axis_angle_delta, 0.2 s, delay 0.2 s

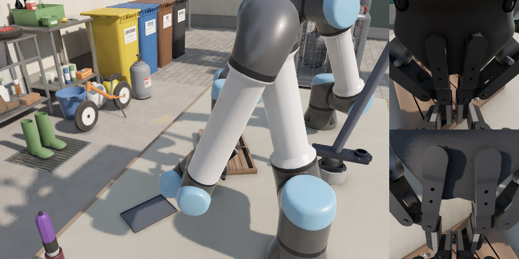R 360 131 812, 1 2 -100, 99 -14 1, 4. L 363 149 807, -17 -92 -34, -98 18 0, 31. Camera 72 1046 1454, 34 -82 -47, -93 -38 -2

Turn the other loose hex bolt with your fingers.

right position: -0.3 -0.5 -2.1; rotation: -0.62 0.44 0.65 1.3; gripper: 0.0
left position: 0.1 0.1 0.0; rotation: 0.02 0.05 -1.00 0.6; gripper: 0.0
